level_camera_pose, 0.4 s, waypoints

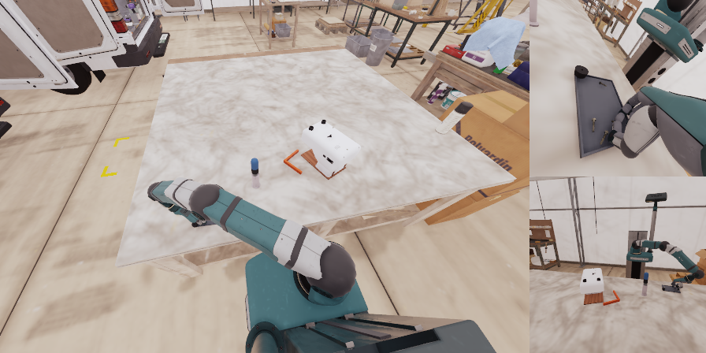R -302 803 333, 11 99 7, 81 -5 -59, 0, tips 18 41 105, 19 54 107, 7 44 65. Base. Camera 800, 0 80 59, 100 0 0
R424701333511599507581495441000t500500500i500500500m500500500 B500500500

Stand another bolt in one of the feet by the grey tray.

R425700333511599506581495441000t500502499i500499499
